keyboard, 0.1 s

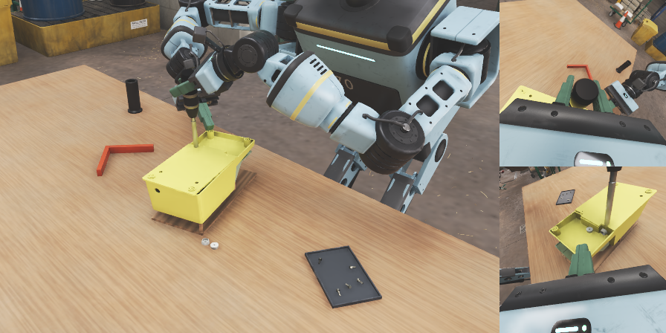R -102 529 1108, 37 47 -80, -90 -2 -43, 0. L -149 386 1000, -78 49 39, 34 -19 92, 33. Base. Camera 656, 0 51 86, 100 0 0

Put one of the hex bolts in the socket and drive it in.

L> f1 s1 x32
